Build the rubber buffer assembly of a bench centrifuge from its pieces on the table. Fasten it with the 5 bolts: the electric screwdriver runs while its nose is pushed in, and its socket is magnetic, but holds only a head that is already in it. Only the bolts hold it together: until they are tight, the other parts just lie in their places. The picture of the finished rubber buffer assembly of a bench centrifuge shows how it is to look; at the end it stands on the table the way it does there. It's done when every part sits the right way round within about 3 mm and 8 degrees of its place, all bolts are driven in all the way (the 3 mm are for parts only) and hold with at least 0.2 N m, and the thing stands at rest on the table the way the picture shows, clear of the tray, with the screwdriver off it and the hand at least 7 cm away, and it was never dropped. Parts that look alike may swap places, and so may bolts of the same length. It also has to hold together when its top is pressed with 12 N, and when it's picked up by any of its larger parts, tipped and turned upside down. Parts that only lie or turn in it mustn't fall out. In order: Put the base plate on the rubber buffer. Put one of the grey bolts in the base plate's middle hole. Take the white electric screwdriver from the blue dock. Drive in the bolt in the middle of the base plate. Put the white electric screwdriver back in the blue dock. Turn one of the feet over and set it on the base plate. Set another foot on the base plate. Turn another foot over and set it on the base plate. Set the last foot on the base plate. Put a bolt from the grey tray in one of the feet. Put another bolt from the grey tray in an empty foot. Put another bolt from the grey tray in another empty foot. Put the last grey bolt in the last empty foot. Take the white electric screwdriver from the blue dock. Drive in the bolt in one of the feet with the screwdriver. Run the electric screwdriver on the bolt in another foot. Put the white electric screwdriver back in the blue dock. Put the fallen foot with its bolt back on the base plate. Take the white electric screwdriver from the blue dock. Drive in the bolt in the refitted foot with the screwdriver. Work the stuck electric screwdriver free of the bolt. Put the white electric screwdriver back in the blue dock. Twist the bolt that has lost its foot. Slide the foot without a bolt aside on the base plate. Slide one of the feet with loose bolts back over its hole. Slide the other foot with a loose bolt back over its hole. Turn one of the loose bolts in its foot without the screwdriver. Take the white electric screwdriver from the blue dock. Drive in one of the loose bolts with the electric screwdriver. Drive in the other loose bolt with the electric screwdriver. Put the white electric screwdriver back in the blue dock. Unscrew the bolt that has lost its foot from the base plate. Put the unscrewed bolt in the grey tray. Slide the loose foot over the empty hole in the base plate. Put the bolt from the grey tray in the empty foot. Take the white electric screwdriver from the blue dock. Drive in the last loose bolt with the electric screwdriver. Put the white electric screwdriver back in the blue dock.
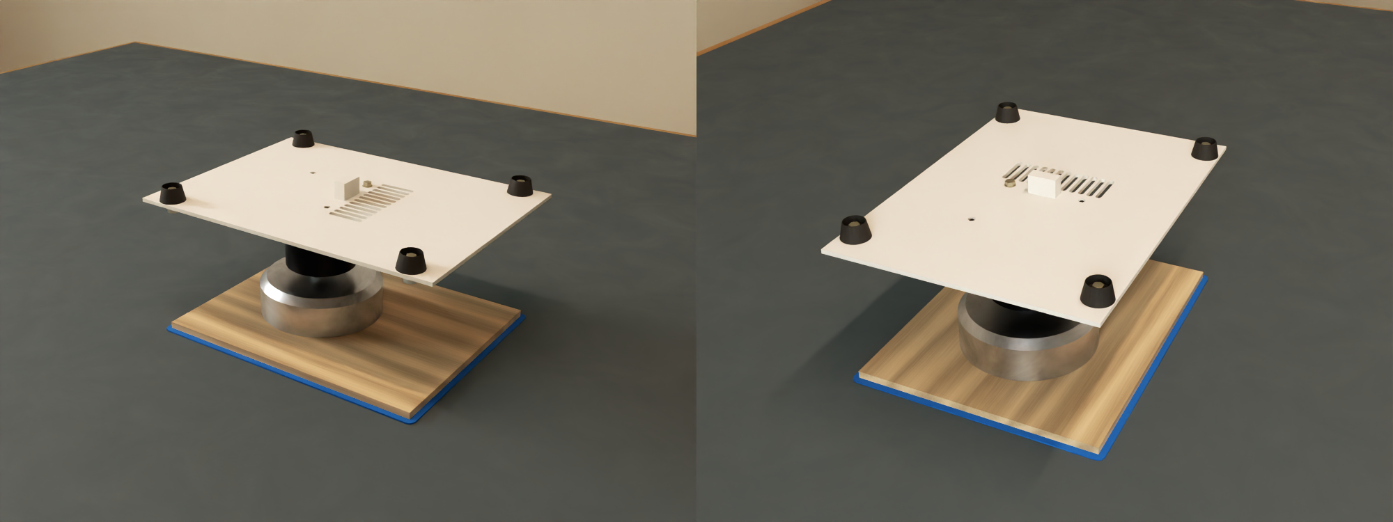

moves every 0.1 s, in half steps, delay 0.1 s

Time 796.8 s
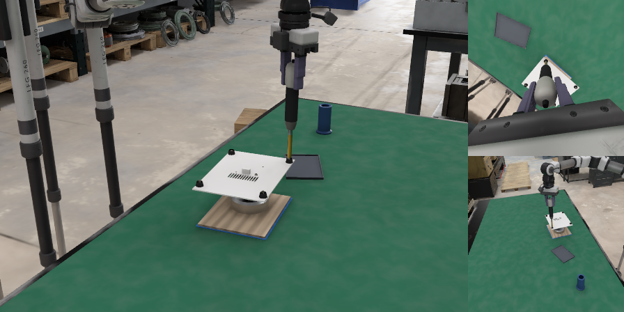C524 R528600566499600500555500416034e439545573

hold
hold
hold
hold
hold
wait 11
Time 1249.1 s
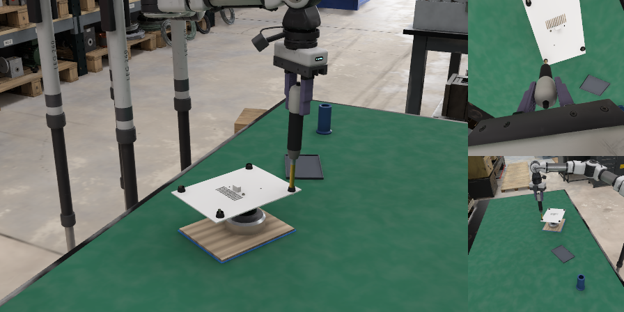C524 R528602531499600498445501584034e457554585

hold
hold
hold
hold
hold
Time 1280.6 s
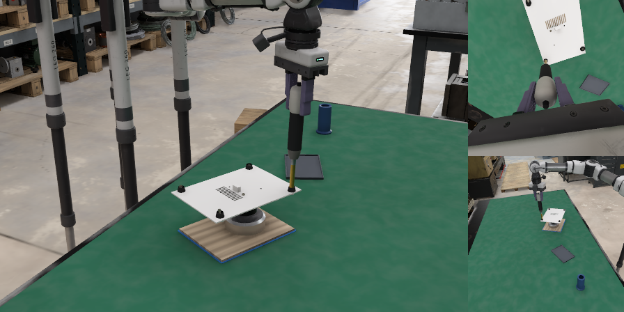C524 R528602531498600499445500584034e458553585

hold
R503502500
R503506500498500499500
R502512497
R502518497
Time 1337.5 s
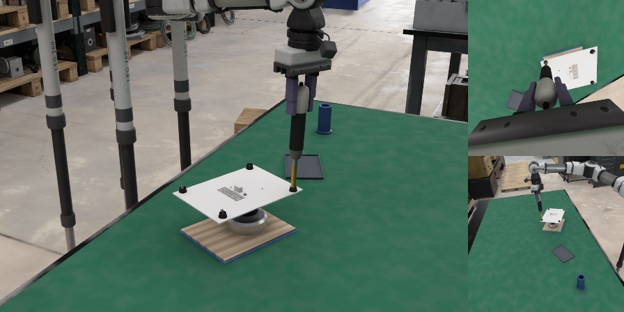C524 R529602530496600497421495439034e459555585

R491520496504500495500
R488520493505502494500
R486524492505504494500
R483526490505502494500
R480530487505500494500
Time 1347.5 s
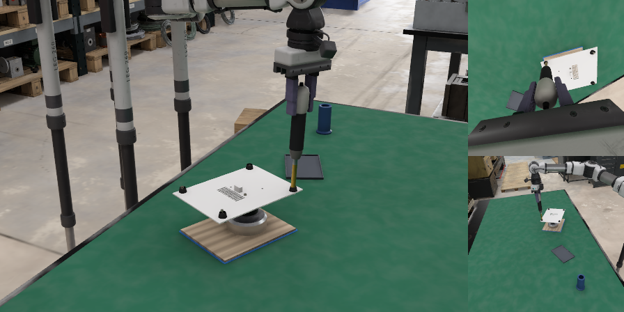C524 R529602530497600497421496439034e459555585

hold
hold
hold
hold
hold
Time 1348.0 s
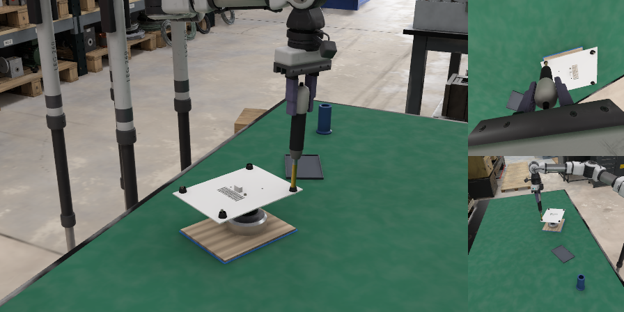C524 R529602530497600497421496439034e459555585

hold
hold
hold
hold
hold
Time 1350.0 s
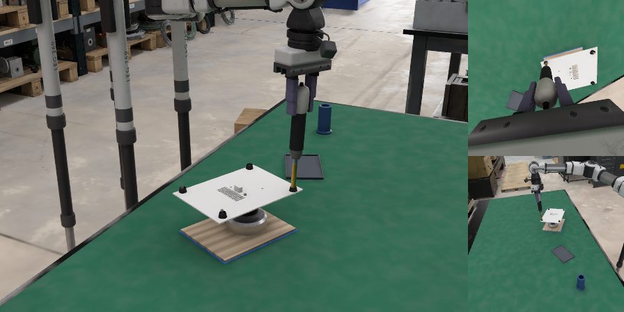C524 R529602530497600497421496439034e459555585

hold
hold
hold
hold
hold
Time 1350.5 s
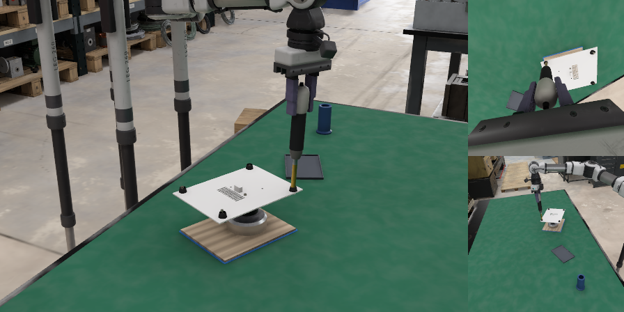C524 R529602530497600497421496439034e459555585

hold
hold
hold
hold
hold
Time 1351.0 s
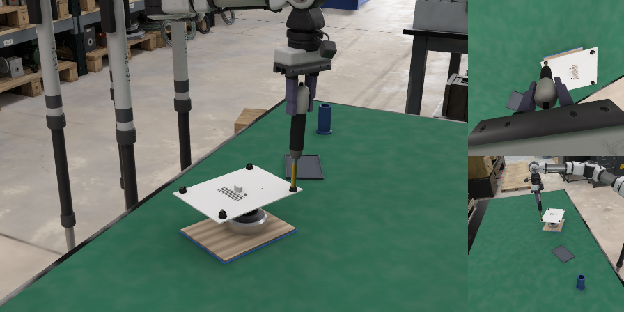C524 R529602530497600497421496439034e458555585

hold
hold
hold
hold
hold
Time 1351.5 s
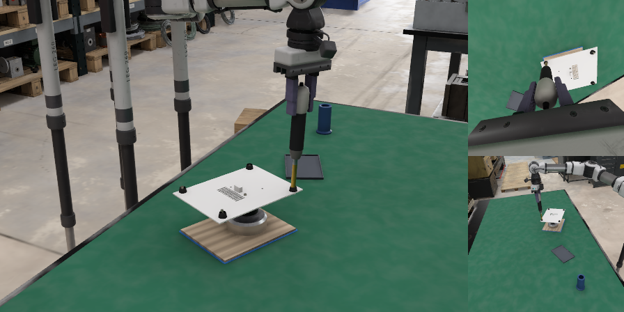C524 R529602530497600497421496439034e459555585

hold
hold
hold
hold
hold
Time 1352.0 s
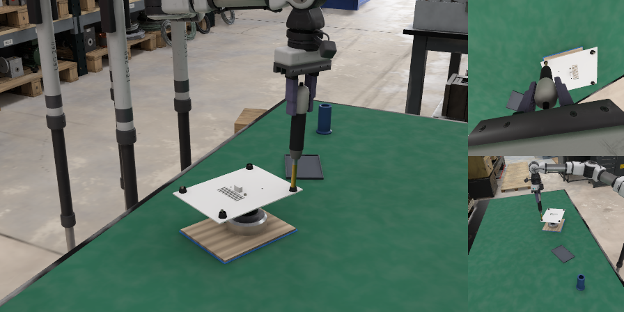C524 R529602530497600497421496439034e459555585

hold
hold
R500494500503498500500
R500496500503492500500
R500500500503490500500
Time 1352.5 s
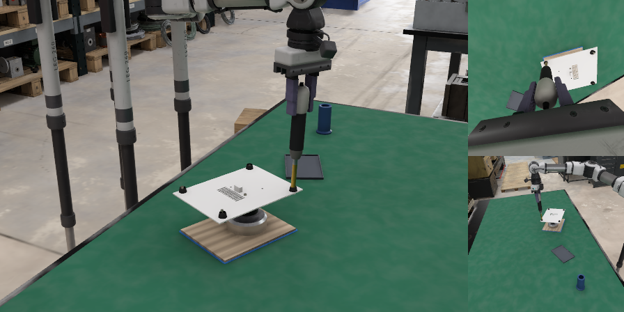C524 R529602530497600497422496438034e459555585

hold
hold
hold
hold
hold
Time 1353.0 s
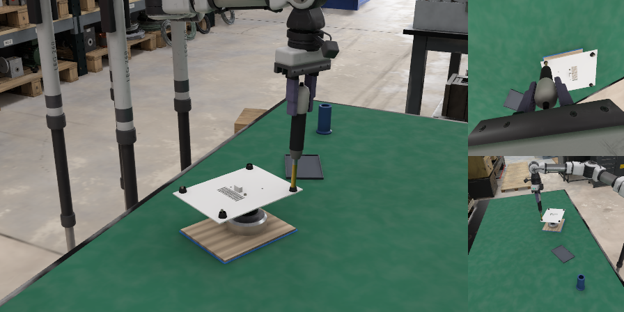C524 R529602530497600497424496435034e459555585

hold
hold
hold
hold
R502502501
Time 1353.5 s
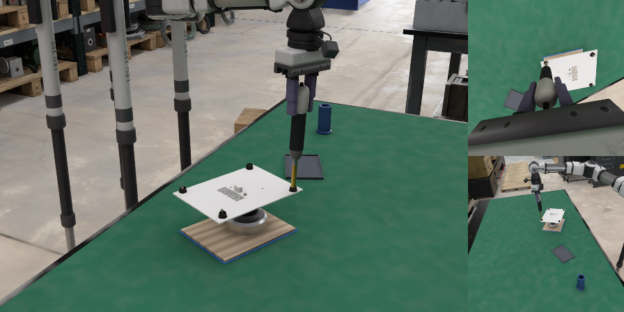C524 R529602530497600497424496435034e459555585

R502506501502504501500
R500510503
R499516502503506500500
R499518502503506500500
R499516502503506500500
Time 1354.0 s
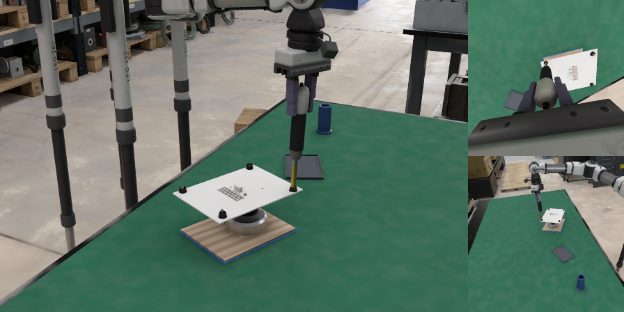C524 R529603530497600497423496437034e458555585

R502514501503506500500
R502514501503508500500
R503514502503506500500
R503514502503506500500
R502514501503504500500
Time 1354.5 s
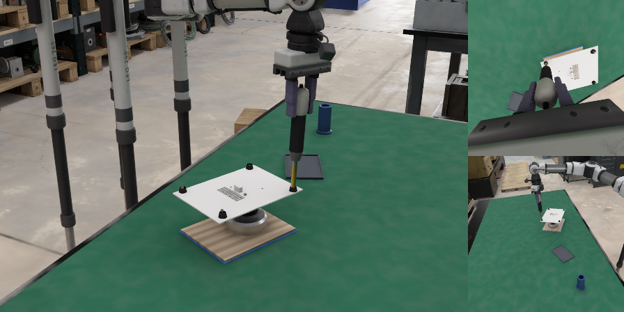C524 R529603530497600497420495441034e459555585

R502514501503504500500
hold
hold
hold
hold
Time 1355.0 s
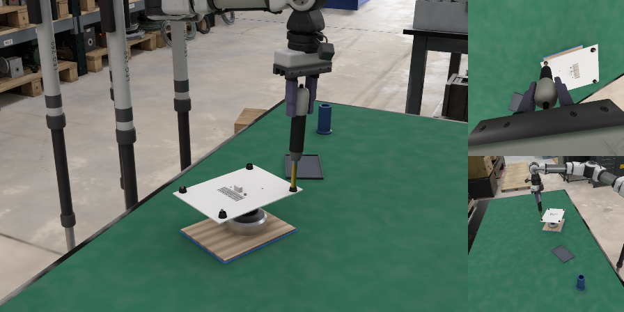C524 R529603530497600497418495442034e459555585

hold
R502510501503498500500
R503502502503488500500
R502494504504480501500
R502496504503484500500
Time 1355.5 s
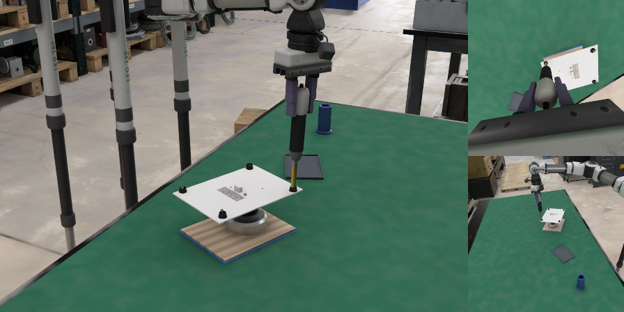C524 R529602530497600497421495439034e459555585

R502500504503492500500
hold
hold
hold
hold
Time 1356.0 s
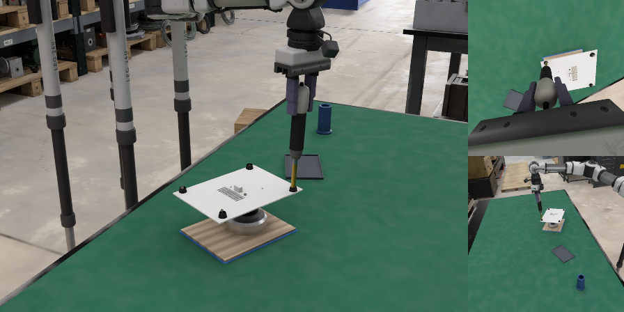C524 R529602530497600497425495435034e458555585

hold
hold
R500502503503502500500
R500506503503504500500
R500510503503506500500
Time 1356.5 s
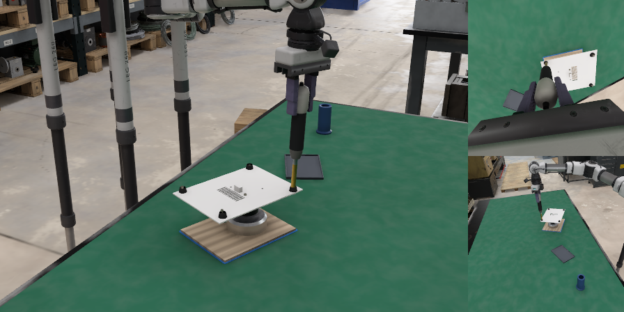C524 R529602530497600497424495435034e458555585

R499514502503506500500
hold
R500514500504506501500
R500514503
R500514503503508500500
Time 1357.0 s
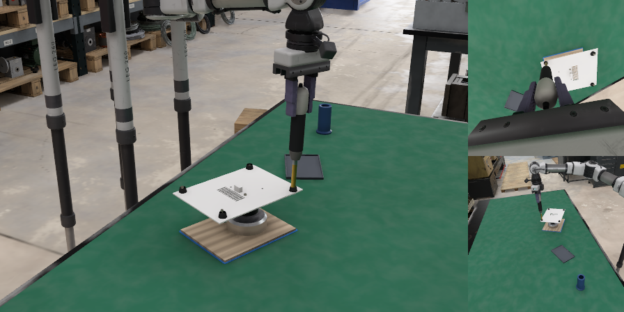C524 R529603530497600497421496438034e458555585

R500512503503506500500
R500512503504506501500
R502512501504504501500
R502512501504504501500
hold
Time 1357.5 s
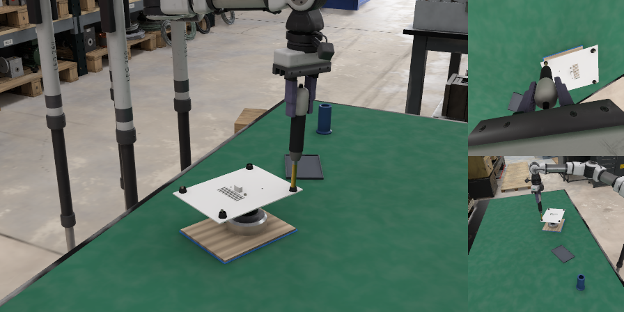C524 R529603530497600497419496442034e458555585

R500512503
hold
hold
hold
R499510502
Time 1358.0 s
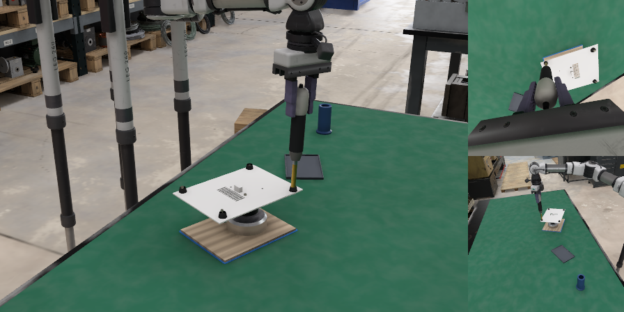C524 R529603530497600497418496442034e458555585

R500500503504494501500
R500492503504490501500
R500494503
hold
hold
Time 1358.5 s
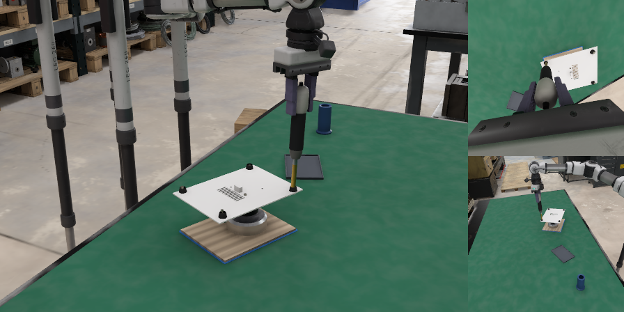C524 R529602530497600497421496439034e458554585

hold
hold
hold
hold
hold
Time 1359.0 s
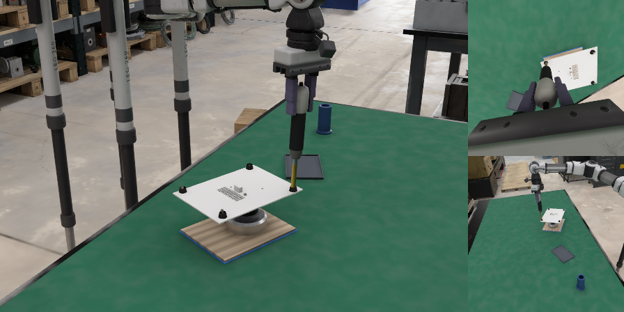C524 R529602530497600497421496439034e458554585

hold
hold
hold
hold
hold
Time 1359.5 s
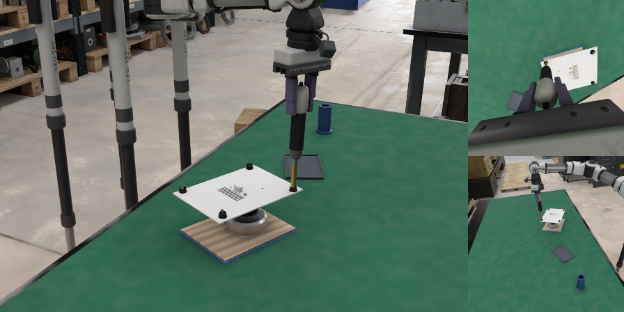C524 R529602530497600497421496439034e458554585

hold
hold
hold
hold
hold
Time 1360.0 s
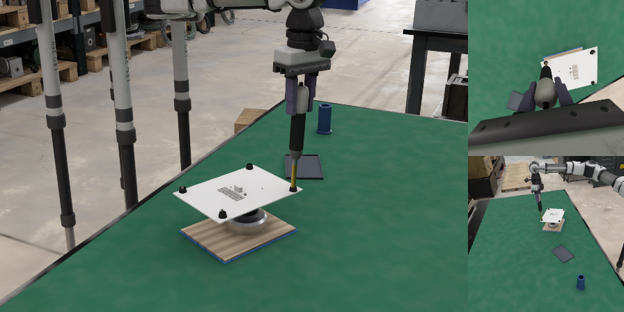C524 R529602530497600497421496439034e458554585

hold
hold
hold
hold
hold
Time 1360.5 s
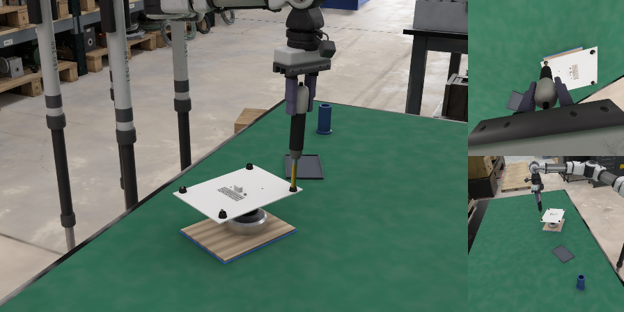C524 R529602530497600497421496439034e458554585

hold
hold
hold
hold
hold
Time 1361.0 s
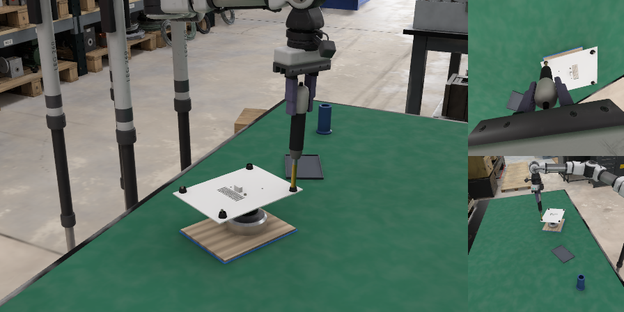C524 R529602530497600497421496439034e458554585

hold
hold
hold
hold
hold
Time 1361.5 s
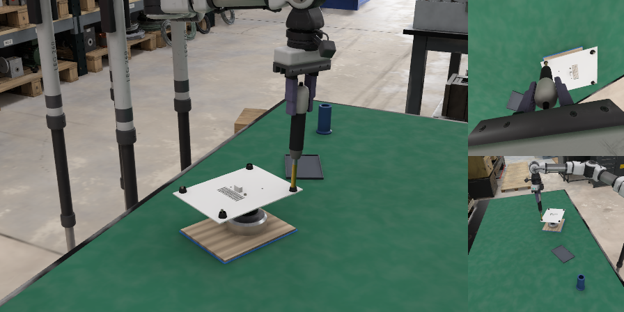C524 R529602530497600497421496439034e458554585

hold
hold
hold
hold
hold
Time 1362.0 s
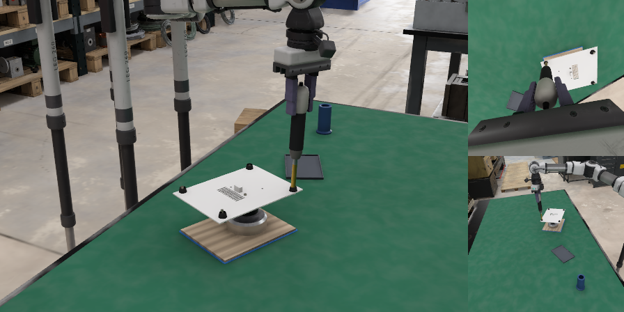C524 R529602530497600497421496439034e458554585

hold
hold
hold
hold
hold
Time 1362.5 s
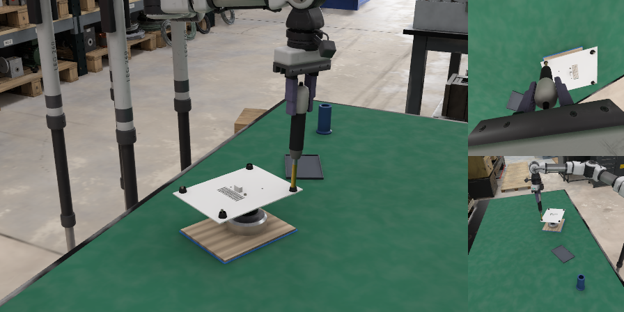C524 R529602530497600497421496439034e458554585

hold
R500496503503498500524
hold
hold
hold
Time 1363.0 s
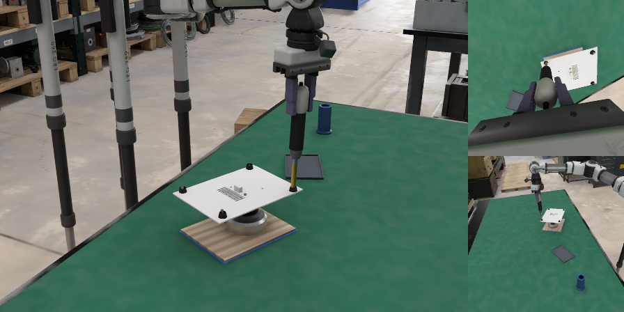C524 R529602531497600497422496438041e458554585

R498502499502502501500
hold
hold
hold
hold
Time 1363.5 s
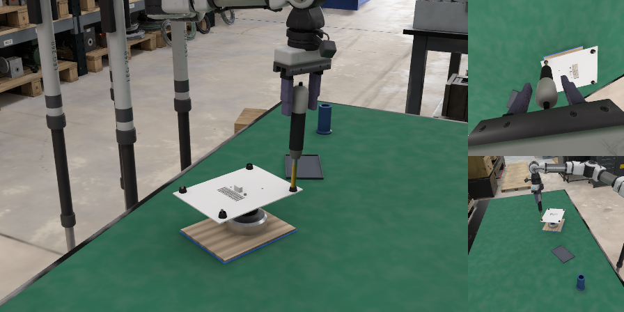C524 R529602531497600498421496439058e459554585

hold
hold
hold
hold
hold
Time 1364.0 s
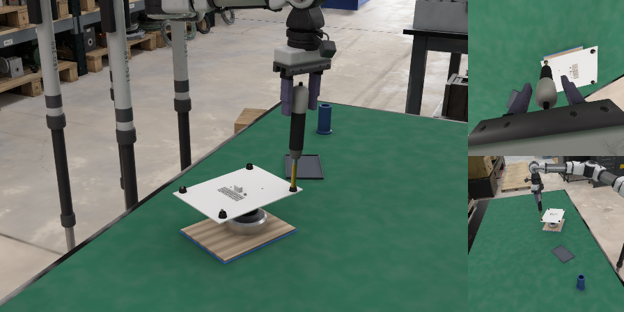C524 R529602531497600498421496439058e459554585

hold
hold
hold
hold
hold
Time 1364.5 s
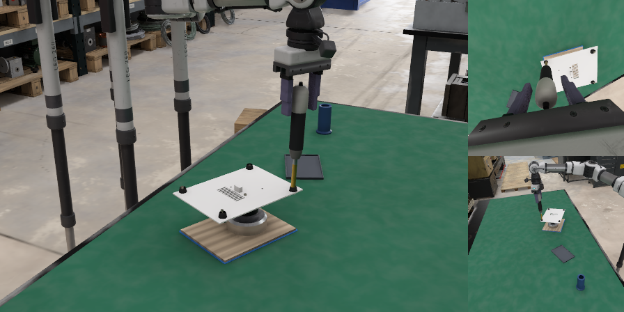C524 R529602531497600498421496439058e459554585

hold
hold
hold
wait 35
R500498500501500498500
R500494500504500495500
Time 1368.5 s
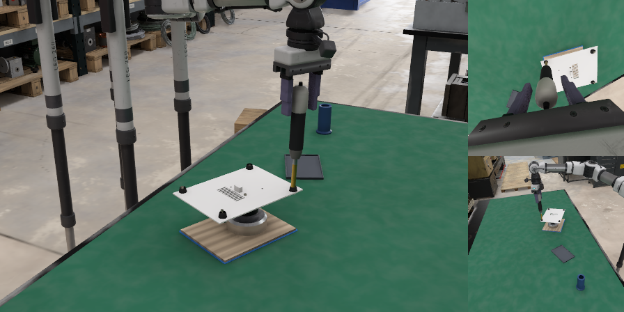C524 R529602531497600498421496439058e459554585

R499486502505500494500
R500472500
R502456501
R503440500
R501430498
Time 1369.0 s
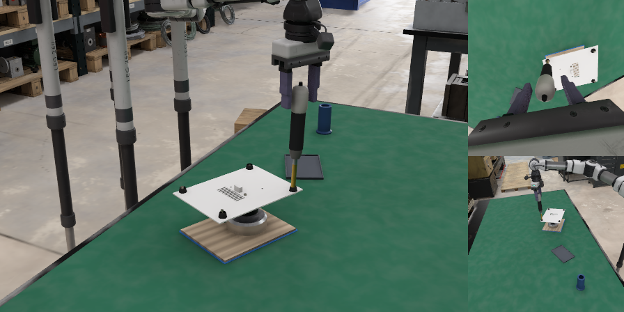C524 R529595531500600500421500439058e459551586

R500428497
R498436499
R500454500
R502470501
R500488500
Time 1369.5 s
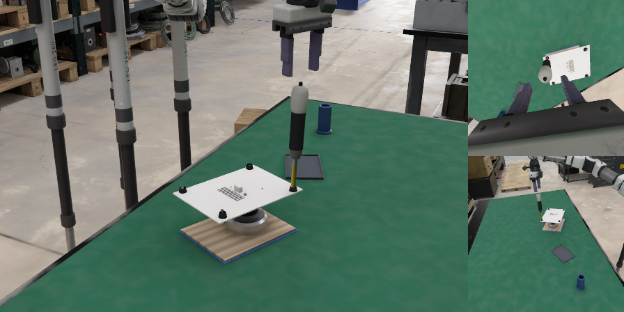C524 R529580530500600500421500439058e463544588

hold
hold
hold
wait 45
R505498504500504497500
R514496508498508496500
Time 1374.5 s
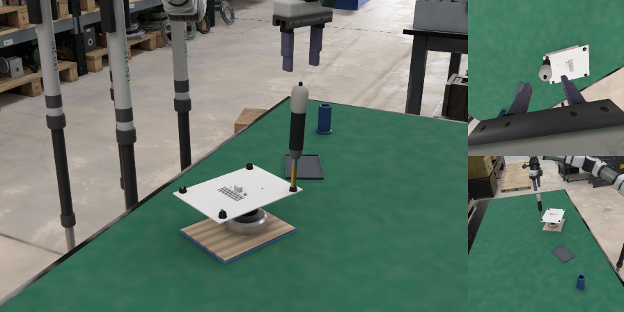C524 R529579531500600500421500439058e463544588

R527494518494518495500
R541494529489530494493e491498498
R552498537483540492500
R560504540477548490500
R558520536473554489500
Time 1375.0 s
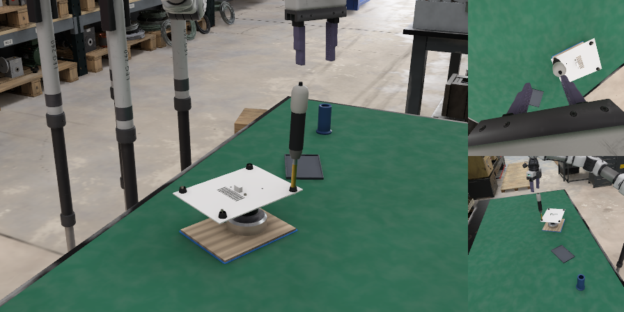C524 R540579538504599488407500463051e461543588

R551534529467556490494
R537550521462554494500
R525562514458554496500
R516570509457554500500
R513574510456554505494
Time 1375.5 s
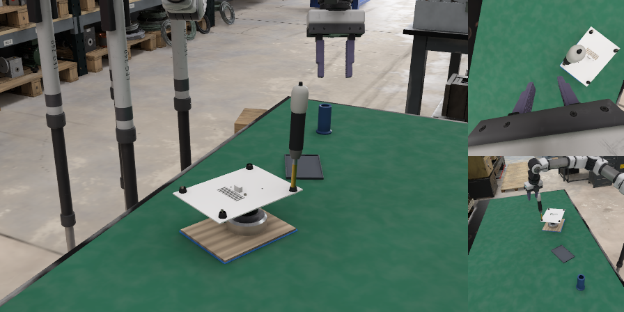C524 R548591543496590456400500510045e463541588

R508578506457552510500
R500580500458552513500
R488584493460554517500
R478584486463554519491
R469586481465552523500e597564511
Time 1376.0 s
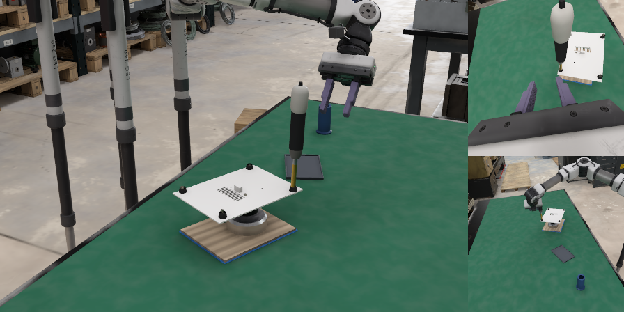C524 R547612542460567437415500553030e484549589

R461586478468552526500e597570518
R463578479472548527500
R469566481479542524500
R477550488486530519500
R485536494490522513500
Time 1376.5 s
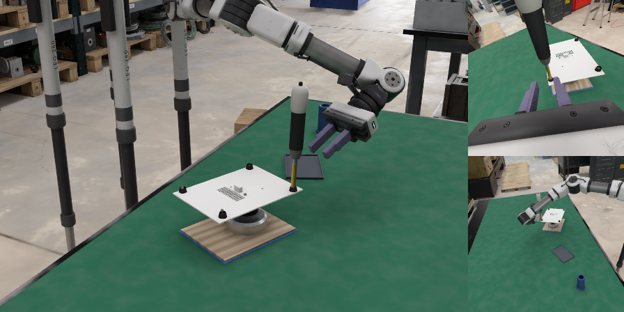C524 R539630538426542447441499581030e504568594

R492520497494512508500
R496508499
hold
hold
hold
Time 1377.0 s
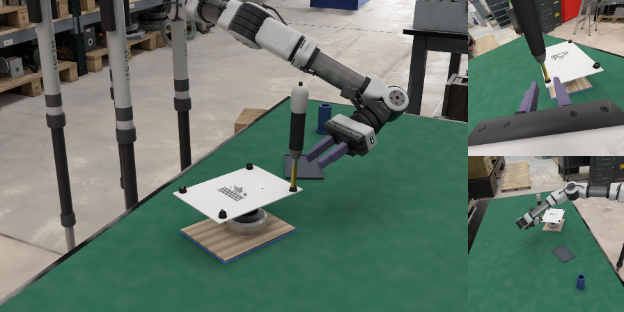C524 R538632537422538450446500584030e507572596

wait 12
R498502499
R495504496
R489508492
R476512485
R467516477
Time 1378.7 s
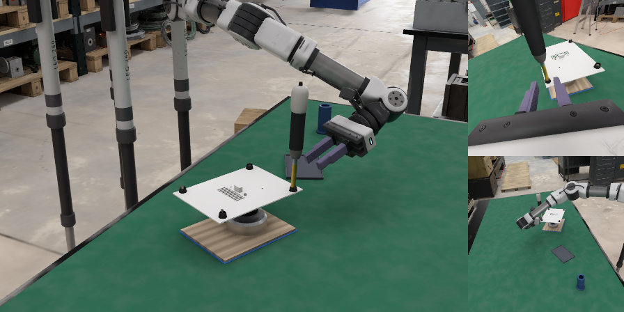C524 R537633536422538450445500584030e506573595

R461516475
R462514477500500500494
R466510479
R472506481
R476506485500500500504
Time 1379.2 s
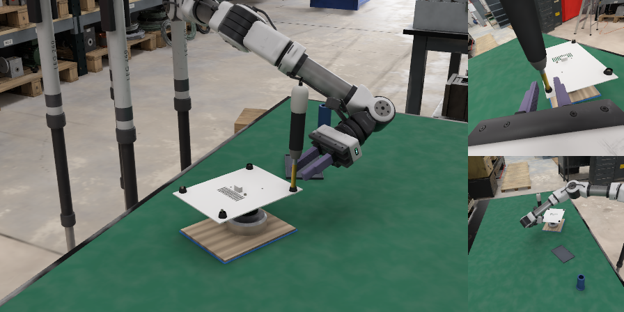C524 R528636530422538450446500584026e500573592

R480504487
R483504490
R489502494
hold
R498500499
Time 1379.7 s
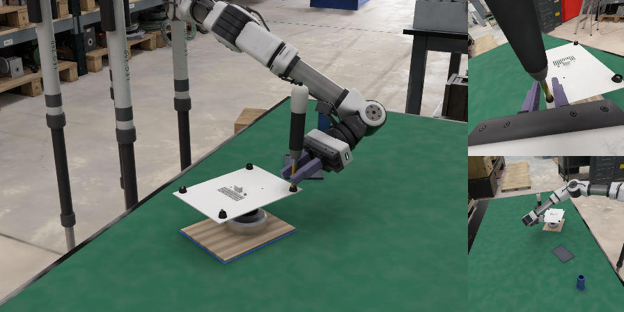C524 R523637528422538450446500584024e497573591

hold
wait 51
R500500500500500500476
hold
hold
hold
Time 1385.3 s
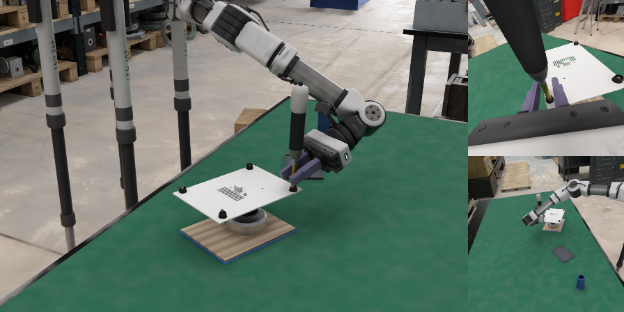C524 R523637528422538450446500584020e497573591

hold
hold
hold
hold
hold
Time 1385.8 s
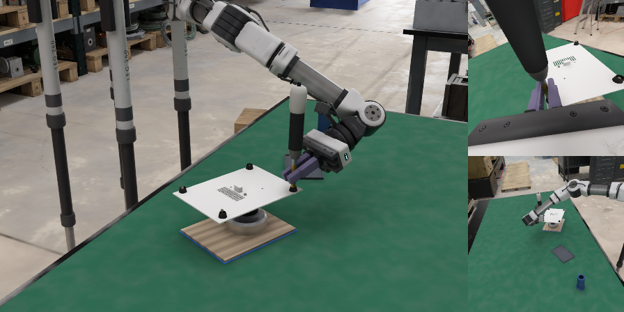C524 R523637528422538450446500584009e497573591

hold
R500500503500500500500
hold
hold
hold
